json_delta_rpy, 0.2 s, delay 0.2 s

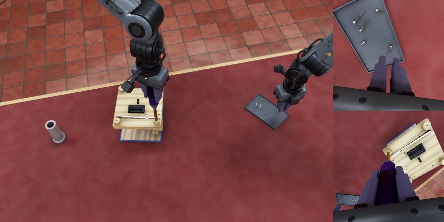R 400 81 294, 0 1 -100, 0 -100 -1, 29. L 93 456 59, 0 0 -100, -64 77 0, 13. Base. Camera 874 406 1078, -47 -28 -84, -46 89 -4

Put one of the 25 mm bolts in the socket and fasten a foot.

{"right": {"position": {"x": -0.1, "y": -0.3, "z": -0.8}, "grip": 0.20}}
